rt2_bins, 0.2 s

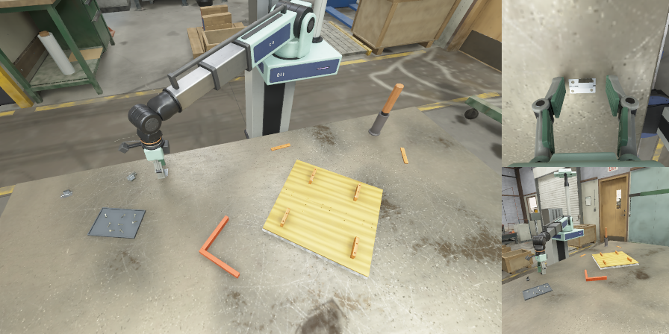R 432 -626 21, -1 -10 -100, -100 3 0, 52. Base. Camera 1029 -439 670, -61 16 -77, 26 96 -1

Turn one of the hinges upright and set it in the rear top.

0 128 128 129 134 127 128 118 128 128 128
